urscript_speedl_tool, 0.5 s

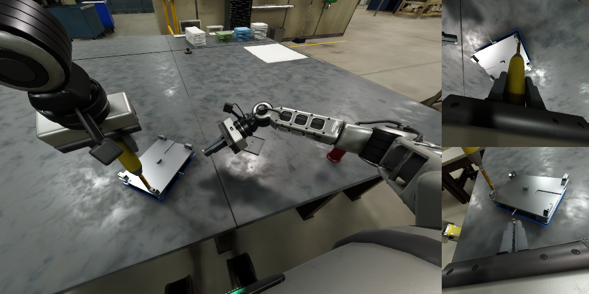R -44 376 332, -82 49 -28, -29 6 95, 2. L -204 236 214, -14 95 27, -88 0 -48, 34. Base. Head -18 47. Camera 461, 0 73 68, 100 0 0

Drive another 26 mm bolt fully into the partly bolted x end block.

speedl(in_tool([0.004, -0.002, 0.015, 0.00, 0.02, -0.09]), a=5) # right
rq_move(255) # right
speedl(in_tool([-0.003, 0.000, -0.006, 0.00, 0.00, 0.00]), a=5) # left
rq_move(255) # left
set_base([0.000, 0.000, 0.000])
set_head([0.00, 0.00])
